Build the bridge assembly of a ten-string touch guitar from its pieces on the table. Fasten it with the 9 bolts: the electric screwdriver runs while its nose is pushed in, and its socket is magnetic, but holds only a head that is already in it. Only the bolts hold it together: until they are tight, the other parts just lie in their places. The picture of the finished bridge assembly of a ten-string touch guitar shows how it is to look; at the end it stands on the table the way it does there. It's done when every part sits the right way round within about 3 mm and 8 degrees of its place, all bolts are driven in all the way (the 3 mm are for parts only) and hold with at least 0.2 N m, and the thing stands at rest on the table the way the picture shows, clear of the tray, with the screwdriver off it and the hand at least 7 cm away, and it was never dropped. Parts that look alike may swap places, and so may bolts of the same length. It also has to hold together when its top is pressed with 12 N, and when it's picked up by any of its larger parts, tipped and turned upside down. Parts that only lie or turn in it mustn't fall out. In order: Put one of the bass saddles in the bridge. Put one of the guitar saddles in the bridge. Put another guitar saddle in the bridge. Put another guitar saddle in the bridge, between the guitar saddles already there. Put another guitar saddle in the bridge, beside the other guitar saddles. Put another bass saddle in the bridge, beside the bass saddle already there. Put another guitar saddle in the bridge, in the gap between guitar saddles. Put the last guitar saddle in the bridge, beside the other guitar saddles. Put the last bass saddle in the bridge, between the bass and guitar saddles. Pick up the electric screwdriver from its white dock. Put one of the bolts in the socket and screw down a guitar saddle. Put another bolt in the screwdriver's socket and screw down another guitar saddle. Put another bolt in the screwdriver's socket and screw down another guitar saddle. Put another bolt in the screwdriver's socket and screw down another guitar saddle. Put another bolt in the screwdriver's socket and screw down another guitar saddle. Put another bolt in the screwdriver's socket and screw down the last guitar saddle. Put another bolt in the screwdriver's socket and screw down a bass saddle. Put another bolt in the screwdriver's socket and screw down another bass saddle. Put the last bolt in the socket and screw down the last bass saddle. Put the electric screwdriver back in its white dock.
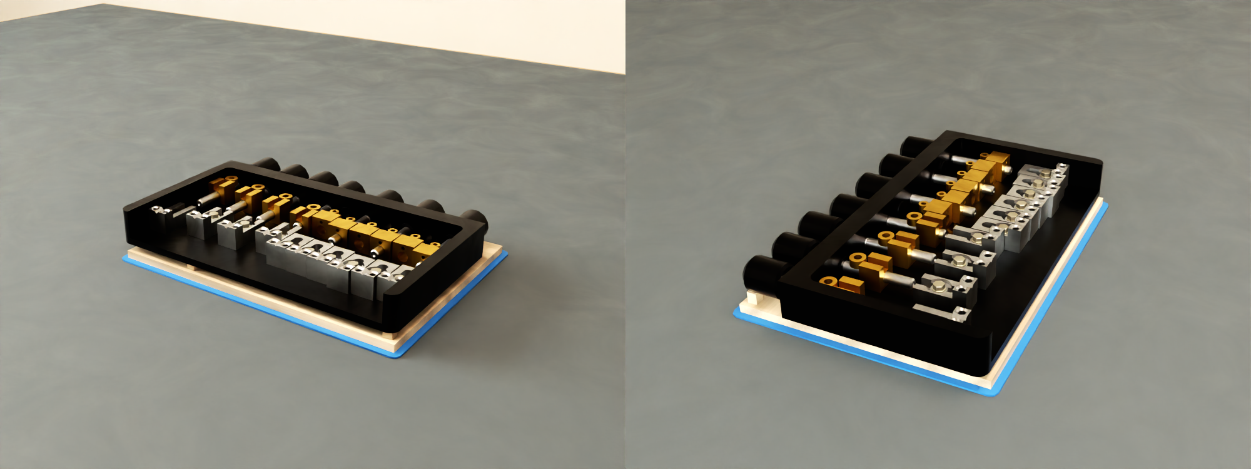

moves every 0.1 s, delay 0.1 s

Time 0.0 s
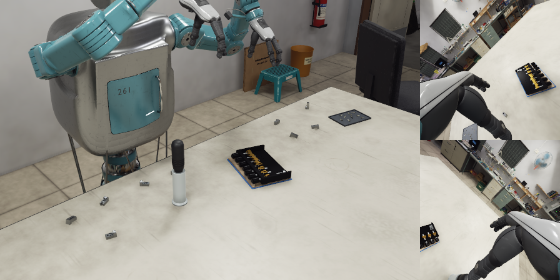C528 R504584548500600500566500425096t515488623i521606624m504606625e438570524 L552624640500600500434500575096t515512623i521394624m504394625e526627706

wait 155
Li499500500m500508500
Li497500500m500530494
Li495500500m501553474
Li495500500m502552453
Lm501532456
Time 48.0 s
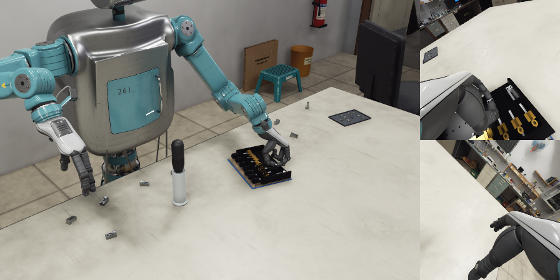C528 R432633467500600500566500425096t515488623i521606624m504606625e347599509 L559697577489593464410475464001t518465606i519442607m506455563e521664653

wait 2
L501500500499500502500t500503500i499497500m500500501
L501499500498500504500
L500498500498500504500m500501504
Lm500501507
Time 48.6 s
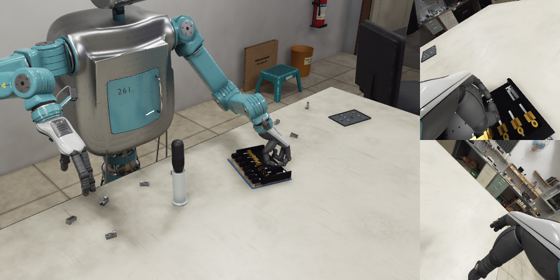C528 R432633467500600500566500425096t515488623i521606624m504606625e347599509 L559697577486592462411472465005t518467606i518439607m506455564e522664653

L500499500500500501500m500501507
Lm500500506
Lm500500502
Lm500500502
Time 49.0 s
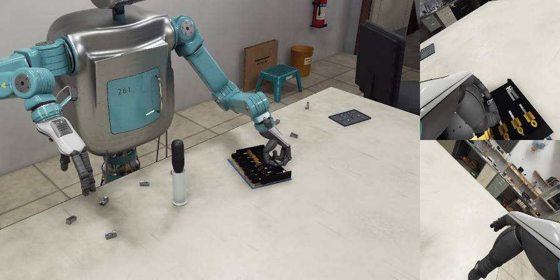C528 R432633467500600500566500425096t515488623i521606624m504606625e347599509 L559696577484591462411470465006t518468606i518438607m506457571e522664653

Lm500500502
hold
hold
Lm500500501
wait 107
L500498500
L501492500
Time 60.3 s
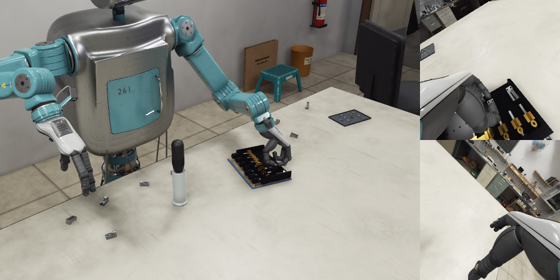C528 R432633467500600500566500425096t515488623i521606624m504606625e347599509 L559696577484591462411470465006t518468606i518438607m506457574e522664653

L501487501500503500500e509495502
L501485504501512499500
L502487508502520499500
L503490511503526499500
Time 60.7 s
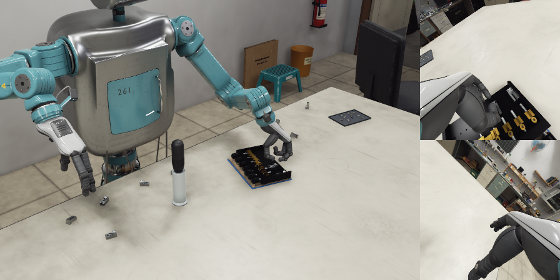C528 R432633467500600500566500425096t515488623i521606624m504606625e347599509 L559691578481592465408471475006t518468606i518438607m506457574e525662654

L502494512503530498500
L502495512502532498500
L502495512501532498500
L502496512501532497500
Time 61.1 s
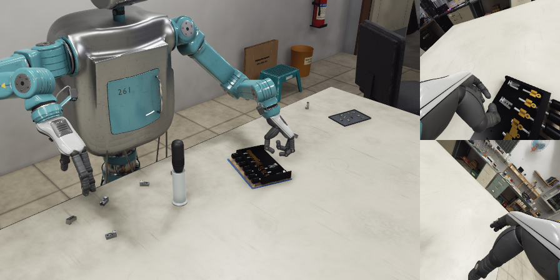C528 R432633467500600500566500425096t515488623i521606624m504606625e347599509 L560688584471593479405474516006t518468606i518438607m506457574e530657664

L501497512501531497500
L501497513501531497500
L501497514501531497500
L502498514500532497500
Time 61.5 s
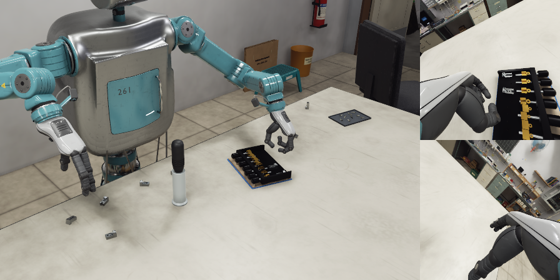C528 R432633467500600500566500425096t515488623i521606624m504606625e347599509 L561687590469595495421478557006t518468606i518438607m506457574e534650673

L502499513500532497500
L501500513499531497500
L501500514499531497500
L500499514499532497500
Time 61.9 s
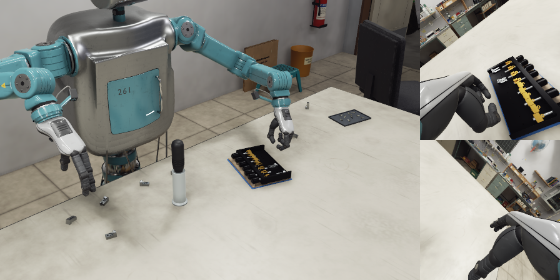C528 R432633467500600500566500425096t515488623i521606624m504606625e347599509 L562687596475596508454481587006t518468606i518438607m506457574e536643679

L500499514499532497500
L501501514498532498500
L501502514498532498500
L501502514498532498500
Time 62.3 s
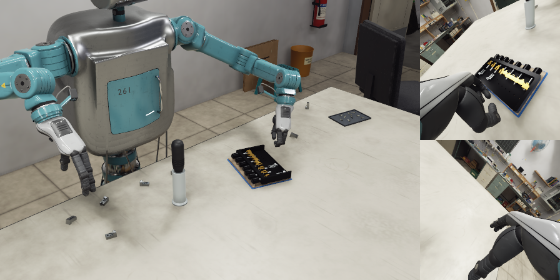C528 R431633467500600500566500425096t515488623i521606624m504606625e347599509 L563687602484598515498485599006t518468606i518438607m506457574e538639681

L500502515497531498500
L500502515497531498500
L500503516497532499500
L500503515497532499500
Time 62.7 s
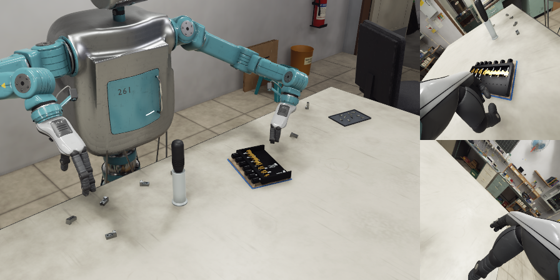C528 R432633467500600500566500425096t515488623i521606624m504606625e347599509 L563687608494599515542488590006t518468606i518438607m506457574e539638680

L500503515497532499500
L501504514497532500500
L501505514498532500500
L501505514497531500500
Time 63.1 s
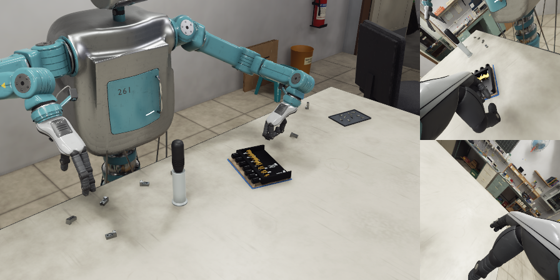C528 R431633467500600500566500425096t515488623i521606624m504606625e347599509 L563689614501599511578492561006t518468606i518438607m506457574e541638677

L501505514497531501500
L501505514498532502500e505496489
L501506513498532502500e508490491
L502507513498531502500e508488493
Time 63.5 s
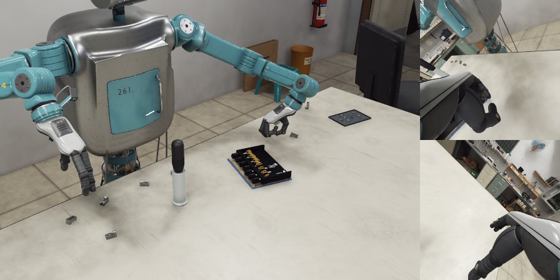C528 R432633467500600500566500425096t515488623i521606624m504606625e347599509 L564691619503600506598496520006t518468606i518438607m506457574e542638672

L502508513498531502500e508488494
L502508513498532502500e507488493
L501507511498529502500e505491493
L501506509499523502500e504493495
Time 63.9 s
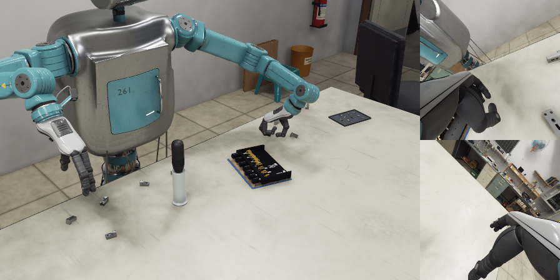C528 R432633467500600500566500425096t515488623i521606624m504606625e347599509 L564695624502600501596498474006t518468606i518438607m506457574e546633669

L500505506499516502500
hold
hold
hold
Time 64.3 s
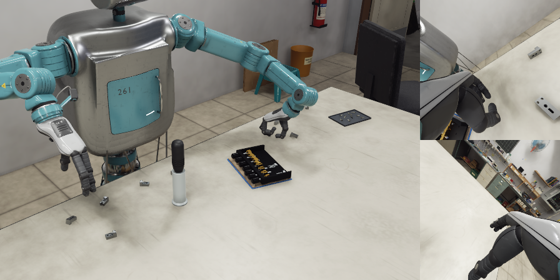C528 R432633467500600500566500425096t515488623i521606624m504606625e347599509 L564696626500600499590500456006t518468606i518438607m506457574e547631668

hold
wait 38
L499500501
L490500513
L480499525
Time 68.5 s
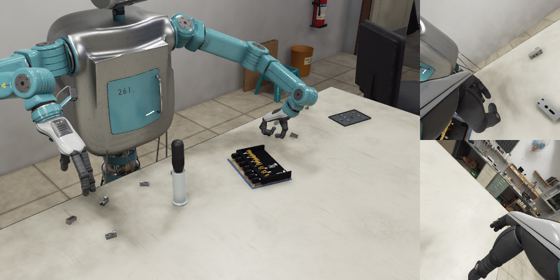C528 R432633467500600500566500425096t515488623i521606624m504606625e347599509 L563696627500600500590500456006t518468606i518438607m506457574e547631668

L483499521
L493500509500500500500
hold
hold
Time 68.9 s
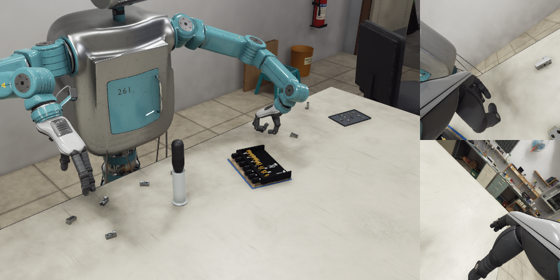C528 R432633467500600500566500425096t515488623i521606624m504606625e347599509 L558696634500600500590500456006t518468606i518438607m506457574e545628678

hold
hold
hold
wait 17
L500491500
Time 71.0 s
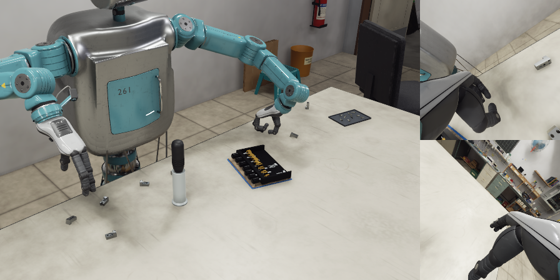C528 R432633467500600500566500425096t515488623i521606624m504606625e347599509 L558696634500600500590500456006t518468606i518438607m506457574e545628678

L500478501e503487505
L500468501
L499466500
L499475499
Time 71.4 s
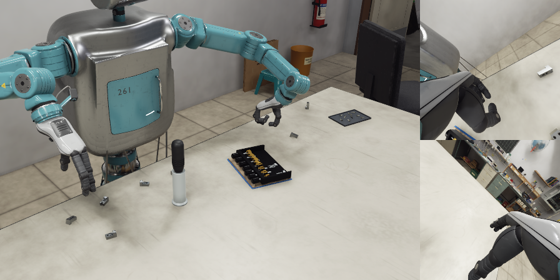C528 R432633467500600500566500425096t515488623i521606624m504606625e347599509 L558686634500600500590499456006t518468606i518438607m506457574e546624680

L499489500
hold
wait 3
B500501500
B500508500
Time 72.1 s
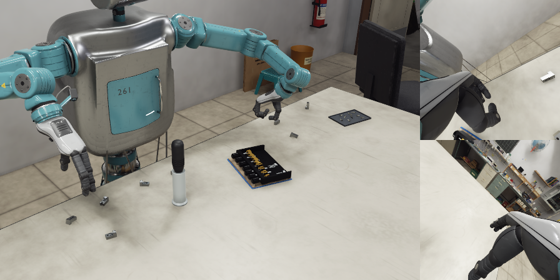C528 R432633467500600500566500425096t515488623i521606624m504606625e347599509 L558681634500600500590500456006t518468606i518438607m506457574e546621681

B500521500
B500536500
B500547500
B500555500
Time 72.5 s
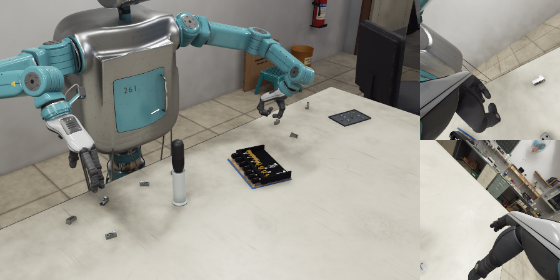C528 R437633472501600500566500425096t515488623i521606624m504606625e353599515 L564681640500600500590500456006t518468606i518438607m506457574e552621686

B500559501
B500559501
B500556500
B500550500
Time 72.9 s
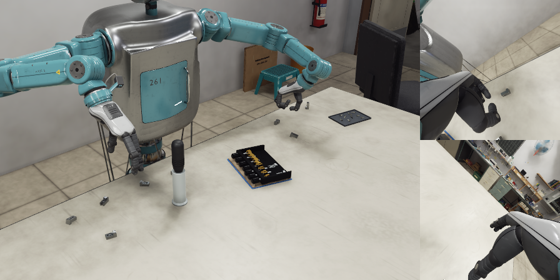C528 R457633490500600500567500425096t515488623i521606624m504606625e372599532 L583682657500600500590500456006t518468606i518438607m506457574e571621704

B500540500
B500528500
B500514500
hold
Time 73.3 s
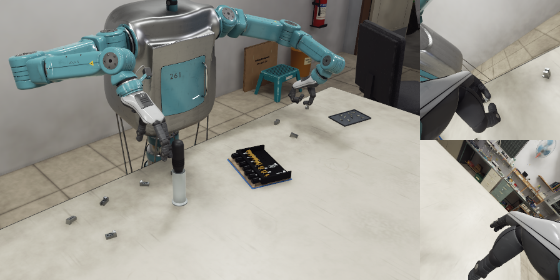C528 R471633503500600499566500425096t515488623i521606624m504606625e386599544 L597682670500600500590500456006t518468606i518438607m506457574e585621716

hold
hold
hold
hold
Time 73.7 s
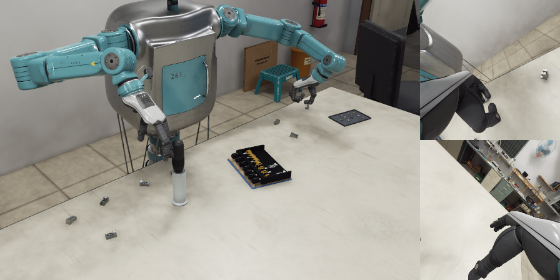C528 R471633502500600500566500425096t515488623i521606624m504606625e387599545 L597681670500600500590500456006t518468606i518438607m506457574e585621716

hold
hold
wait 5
L499499499
L493495491
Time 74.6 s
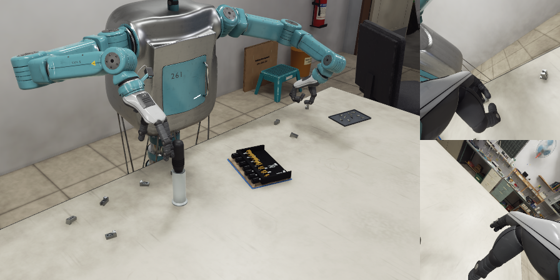C528 R471633503500600500566500425096t515488623i521606624m504606625e387599545 L597681670500600500590500456006t518468606i518438607m506457574e586621716

L486491482
L479491472
L474494466e505504481
L472499464
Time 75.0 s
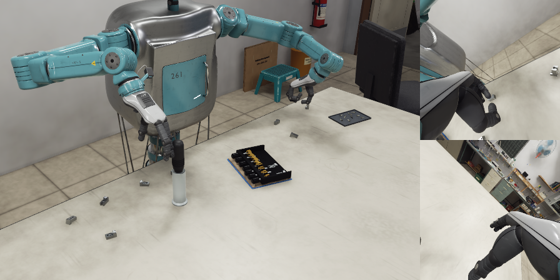C528 R471633503500600500566500425096t515488623i521606624m504606625e387599545 L592679663500600500590499456006t518468606i518438607m506457574e586623713

L472503464
L472508464
L472511464
L473515464500499500500
